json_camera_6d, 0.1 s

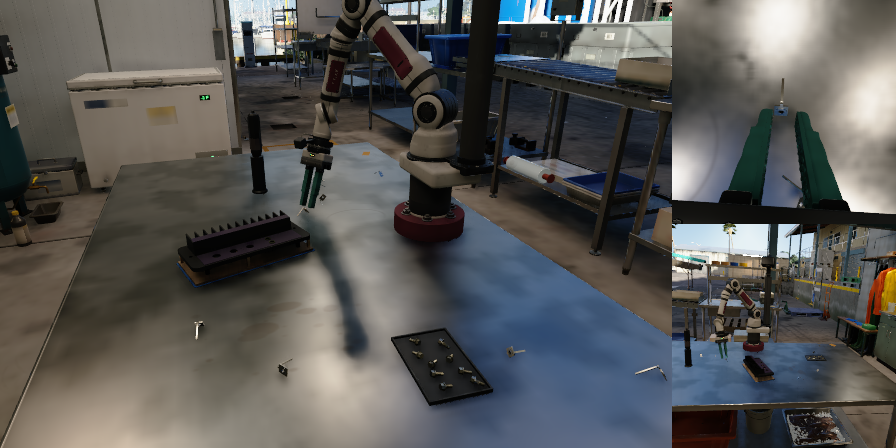R -77 -59 1280, -22 97 14, -73 -25 64, 21. Camera 480, -2 -92 -40
{"arm": {"position": [-0.077, -0.059, 1.280], "rotation": [-0.650, -0.035, -0.759, -0.729, -0.254, 0.636], "gripper": 0.021}}

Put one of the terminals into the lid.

{"arm": {"position": [-0.076, -0.055, 1.280], "rotation": [-0.635, -0.035, -0.772, -0.741, -0.255, 0.621], "gripper": 0.021}}
